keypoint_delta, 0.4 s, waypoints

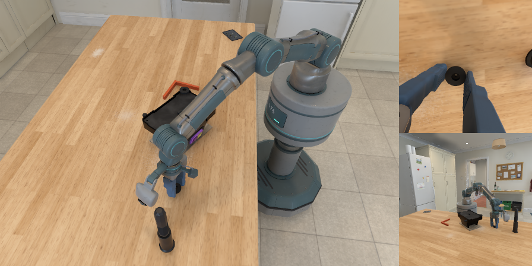R -92 834 478, -4 100 -7, -52 -8 -85, 40. Base. Camera 858, 0 74 67, 100 0 0

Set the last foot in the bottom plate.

R500497499497499496502500504
